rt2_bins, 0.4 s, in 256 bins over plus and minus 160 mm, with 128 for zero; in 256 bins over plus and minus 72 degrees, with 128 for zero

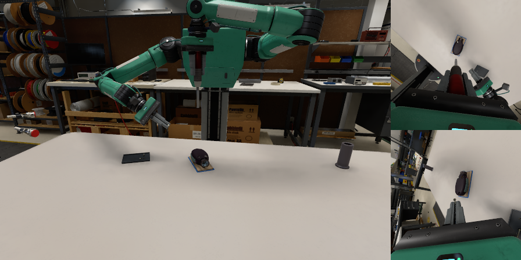R 501 -154 908, 0 82 -57, 60 -45 -66, 2. L 492 -26 1122, 0 0 -100, 61 -79 0, 30. Base. Camera 1291 103 1170, -93 -16 -33, -17 99 0

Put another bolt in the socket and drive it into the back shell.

0 123 161 141 150 82 144 255 128 128 128 128 128 128 255 128 128 128
